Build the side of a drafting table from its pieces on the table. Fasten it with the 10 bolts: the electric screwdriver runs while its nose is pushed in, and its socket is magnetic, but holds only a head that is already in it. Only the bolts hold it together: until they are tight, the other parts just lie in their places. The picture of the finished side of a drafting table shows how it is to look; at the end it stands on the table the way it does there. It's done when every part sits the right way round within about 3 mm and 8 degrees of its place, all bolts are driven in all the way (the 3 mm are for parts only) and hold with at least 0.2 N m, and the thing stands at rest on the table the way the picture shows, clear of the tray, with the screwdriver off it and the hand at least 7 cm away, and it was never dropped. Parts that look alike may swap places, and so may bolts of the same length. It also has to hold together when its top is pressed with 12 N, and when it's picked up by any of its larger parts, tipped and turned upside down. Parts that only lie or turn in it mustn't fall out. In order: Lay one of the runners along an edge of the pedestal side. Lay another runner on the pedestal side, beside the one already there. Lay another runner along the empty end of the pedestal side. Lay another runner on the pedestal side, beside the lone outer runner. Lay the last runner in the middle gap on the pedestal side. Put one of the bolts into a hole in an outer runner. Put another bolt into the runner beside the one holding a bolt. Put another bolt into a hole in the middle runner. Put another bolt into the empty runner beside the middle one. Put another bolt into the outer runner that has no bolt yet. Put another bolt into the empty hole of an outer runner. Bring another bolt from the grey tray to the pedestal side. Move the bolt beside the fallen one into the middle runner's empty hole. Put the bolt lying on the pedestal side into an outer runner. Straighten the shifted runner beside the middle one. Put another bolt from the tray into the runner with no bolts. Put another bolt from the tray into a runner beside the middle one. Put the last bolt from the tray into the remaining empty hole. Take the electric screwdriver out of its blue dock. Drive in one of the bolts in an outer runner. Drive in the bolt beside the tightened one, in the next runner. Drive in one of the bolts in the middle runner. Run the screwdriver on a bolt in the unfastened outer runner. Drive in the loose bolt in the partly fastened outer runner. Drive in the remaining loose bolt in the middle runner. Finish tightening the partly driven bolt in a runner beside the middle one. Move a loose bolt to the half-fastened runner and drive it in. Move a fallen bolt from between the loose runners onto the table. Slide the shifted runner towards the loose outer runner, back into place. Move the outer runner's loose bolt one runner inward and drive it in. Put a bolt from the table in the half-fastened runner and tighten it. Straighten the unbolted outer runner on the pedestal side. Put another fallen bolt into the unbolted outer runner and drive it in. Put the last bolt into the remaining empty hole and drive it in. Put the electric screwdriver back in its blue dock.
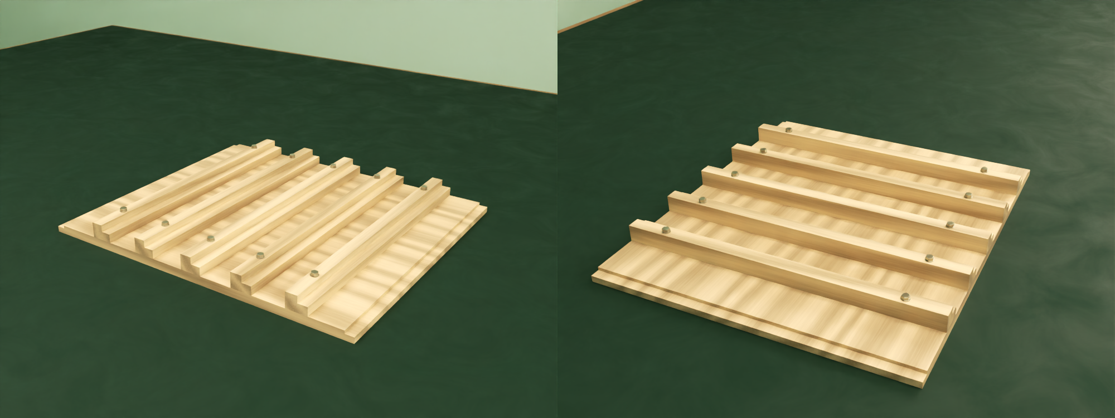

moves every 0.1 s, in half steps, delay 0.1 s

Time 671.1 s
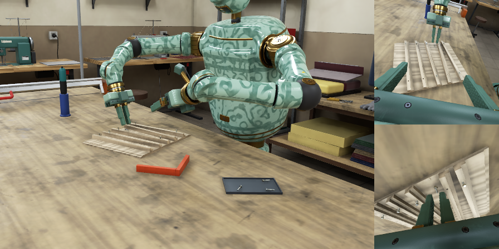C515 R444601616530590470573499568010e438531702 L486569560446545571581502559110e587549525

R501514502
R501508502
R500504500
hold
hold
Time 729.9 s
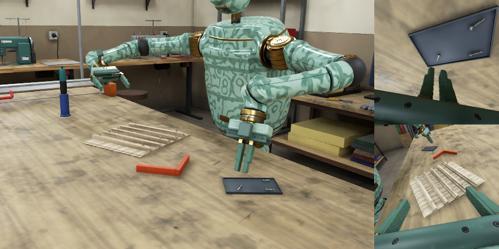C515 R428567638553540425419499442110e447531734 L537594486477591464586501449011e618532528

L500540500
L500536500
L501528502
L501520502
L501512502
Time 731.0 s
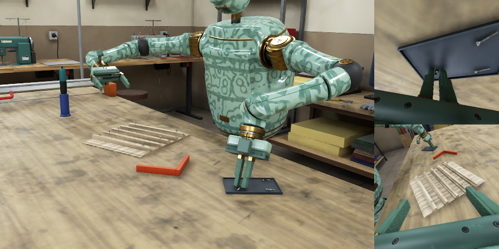C515 R428567638553540425419499442110e447531734 L537604486477591464586501449011e616535527

hold
hold
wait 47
L501494502
L501486502
L501470502501498502500
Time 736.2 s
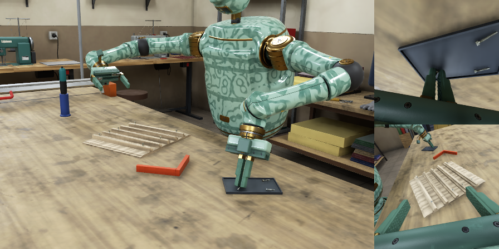C515 R428567638553540425419499442110e447531734 L537603486477591464586501449006e616535527

L498456504504496502500
L491448516512492507500
L480444528521488513500
L468450546530482516500
L455456562536478517500
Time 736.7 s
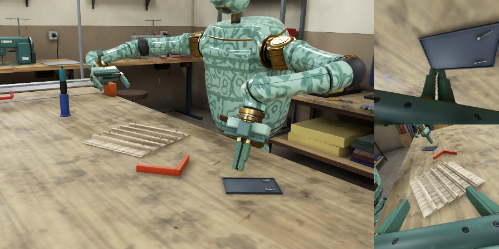C515 R428567638553540425419499442110e447531734 L535591490474592472589512456006e618532528

L444466574536478517500e476496490
L438472583533480514500
L435476587529482512500
L435480590528482510500
L437484588527484511500
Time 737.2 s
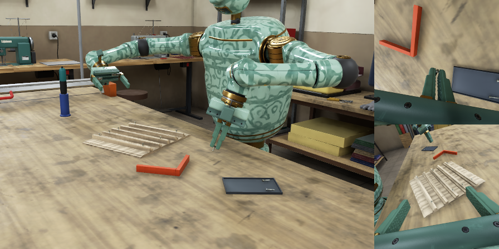C515 R428567638553540425419499442110e447532734 L520584511465594494592533480006e611532525

L437488588526486509500
L435488587524486508500
L437490586523486506500
L438492587523488506500
L438492587523488506500
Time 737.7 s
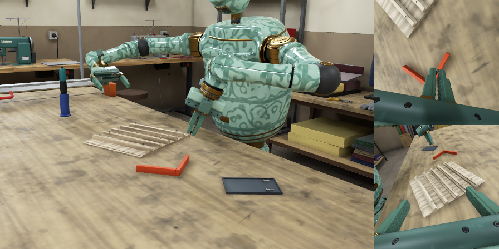C515 R428567638553540425419499442110e447532734 L503581533459591510591541501006e598537523

L438492587523488506500
L437494586523488506500
L437496586524488503500
L436498584524488503500
L437498586524490503500
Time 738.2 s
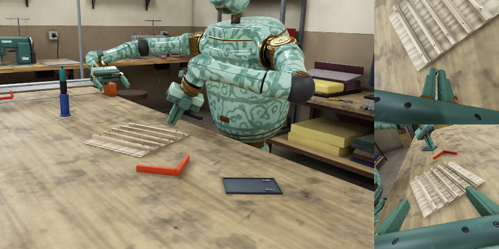C515 R428567638553540425419499442110e447532734 L487580556454586524589541520006e581544523

L437498588524490503500
L438500587524488503500
L437502586527488504500
L437504586528488503500
L438506587530486502500
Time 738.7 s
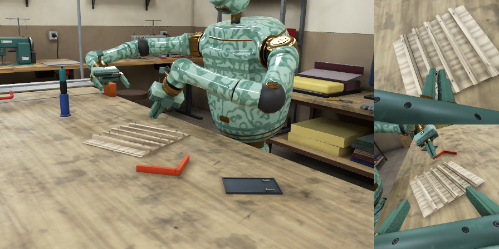C515 R428567638553540425419499442110e447532734 L470581579450578538585536539006e563552530

L440508586530486502500e448550555
L442514582533486499500
L444520578538486499500
L447526572542486498500
L459534557542486498500
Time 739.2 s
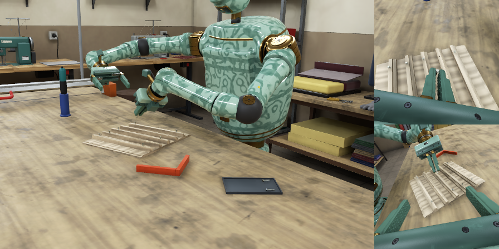C515 R428568638553540425419499442110e447531734 L455585601446564554580519557006e549565544

L471536539537488497500
L484536523525492498500
L492534510513494501500
L498526504506496501500
L500514500
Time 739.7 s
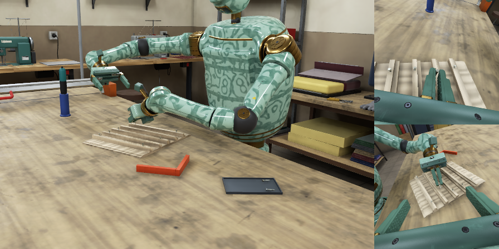C515 R428567638553540425419499442110e447531734 L449595609442551564575502566006e548577556

L502506499
hold
hold
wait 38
L498498504
L496500508
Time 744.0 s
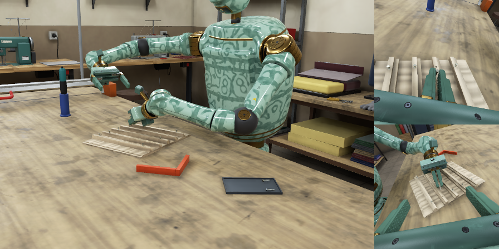C515 R428567638553540425419499442110e447531734 L449596609442551564575502566006e549578556

L490502514
L486502519
L485502520
L486504519
L490504517
